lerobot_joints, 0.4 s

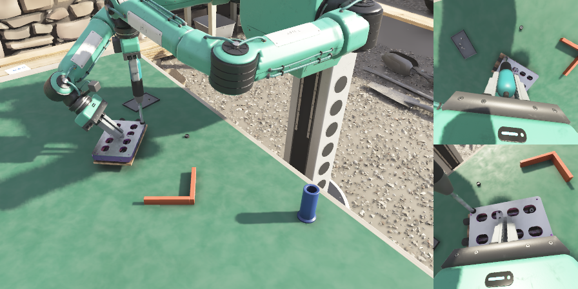R joints 85 22 -109 56 -39 86 -115, 641 -106 828, -53 45 -71, 65 76 0, 8. L joints 88 1 -79 81 90 -98 59, 554 -126 992, -6 -5 -100, 35 93 -7, 33. Torso joints 585. Base. Camera 975 887 1527, -46 -66 -59, -82 57 0
{"right_j1.pos": 85.0, "right_j2.pos": 21.5, "right_j3.pos": -109.2, "right_j4.pos": 56.4, "right_j5.pos": -39.5, "right_j6.pos": 85.8, "right_j7.pos": -115.1, "right_grip.pos": 7, "left_j1.pos": 88.3, "left_j2.pos": 1.5, "left_j3.pos": -79.0, "left_j4.pos": 81.2, "left_j5.pos": 89.9, "left_j6.pos": -97.8, "left_j7.pos": 59.1, "left_grip.pos": 30, "t1.pos": 584.9, "forward.pos": 0.0, "left.pos": 0.0, "turn_left.pos": 0.0}

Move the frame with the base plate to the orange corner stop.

{"right_j1.pos": 85.2, "right_j2.pos": 20.2, "right_j3.pos": -108.8, "right_j4.pos": 58.2, "right_j5.pos": -39.7, "right_j6.pos": 84.6, "right_j7.pos": -113.0, "right_grip.pos": 0, "left_j1.pos": 88.0, "left_j2.pos": 4.9, "left_j3.pos": -78.8, "left_j4.pos": 86.2, "left_j5.pos": 89.6, "left_j6.pos": -98.3, "left_j7.pos": 61.4, "left_grip.pos": 1, "t1.pos": 585.3, "forward.pos": 0.0, "left.pos": 0.1, "turn_left.pos": 0.0}
